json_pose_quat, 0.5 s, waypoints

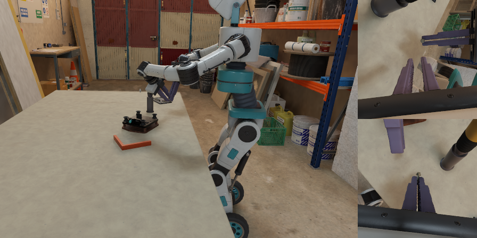R 407 15 86, 23 45 -87, 80 -59 -9, 4. L 409 102 116, -35 -63 -69, -31 -62 72, 19. Base. Camera 131 1553 491, 13 -94 -32, -99 -15 4
{"right": {"position": [0.407, 0.015, 0.086], "rotation": [0.155, -0.868, -0.424, -0.208], "gripper": 0.004}, "left": {"position": [0.409, 0.102, 0.116], "rotation": [0.377, 0.895, -0.214, -0.103], "gripper": 0.019}, "base": [0.000, 0.000, 0.000]}

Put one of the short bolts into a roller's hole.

{"right": {"position": [0.390, 0.061, 0.093], "rotation": [0.173, -0.818, -0.482, -0.262], "gripper": 0.000}}
